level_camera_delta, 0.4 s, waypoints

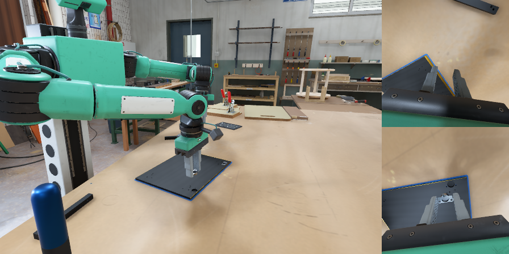R 9 319 636, 5 99 9, -55 10 -83, 32. L 40 258 1014, -6 99 -12, 95 9 30, 32. Base. Camera 391, 0 28 96, 100 0 0

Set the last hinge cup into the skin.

R503525487489497505469 L506500511514498493500 B500500500
